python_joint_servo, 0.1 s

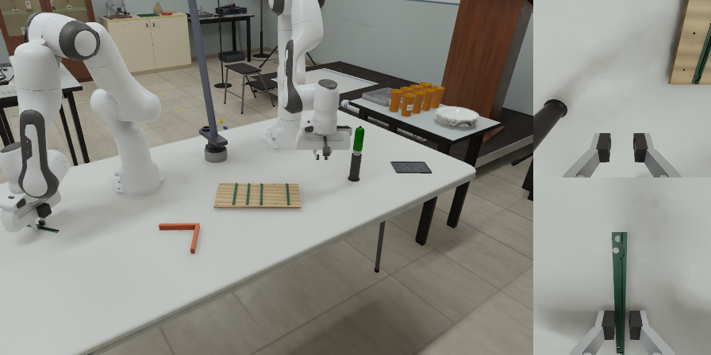R joints -50 22 -16 153 52 8 24, 141 -726 15, 0 -1 -100, -64 77 -1, 13. L joints -61 -2 80 157 6 24 -200, 438 232 126, 0 -1 -100, -55 -83 0, 22. Camera 1429 -676 786, -73 48 -49, 55 83 0
right.servo_j([-0.869, 0.392, -0.280, 2.679, 0.906, 0.137, 0.417])
right.gripper.move(0.013)
left.servo_j([-1.057, -0.042, 1.402, 2.735, 0.109, 0.412, -3.483])
left.gripper.move(0.022)

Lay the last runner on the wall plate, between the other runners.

right.servo_j([-0.873, 0.391, -0.278, 2.681, 0.909, 0.135, 0.412])
right.gripper.move(0.009)
left.servo_j([-1.058, -0.041, 1.403, 2.734, 0.107, 0.415, -3.482])
